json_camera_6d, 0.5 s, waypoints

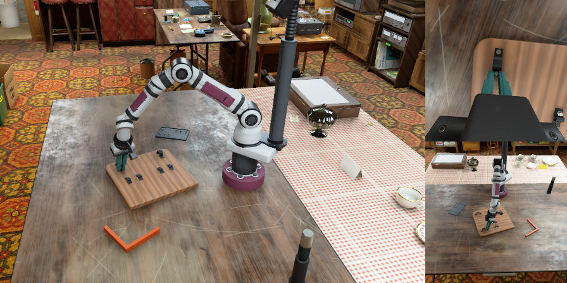R -365 105 1517, -22 70 68, 84 -22 50, 8. Camera 932, 3 -85 -52
{"arm": {"position": [-0.365, 0.105, 1.517], "rotation": [-0.499, -0.680, 0.537, 0.839, -0.224, 0.495], "gripper": 0.008}}

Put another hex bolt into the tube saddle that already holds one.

{"arm": {"position": [-0.365, 0.105, 1.517], "rotation": [-0.499, -0.680, 0.537, 0.839, -0.224, 0.495], "gripper": 0.023}}
